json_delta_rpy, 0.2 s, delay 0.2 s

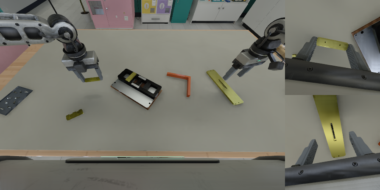R 459 -440 84, 0 0 -100, -26 97 0, 74. L 434 233 93, 0 0 -100, 16 -99 0, 69. Base. Head 0 57. Camera 110 0 449, 55 0 -84, 0 -100 0

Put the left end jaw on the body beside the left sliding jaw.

{"left": {"position": {"x": 25.9, "y": -36.2, "z": 2.0}, "rotation": {"roll": 0.0, "pitch": 0.0, "yaw": 10.6}, "grip": 0.53}}
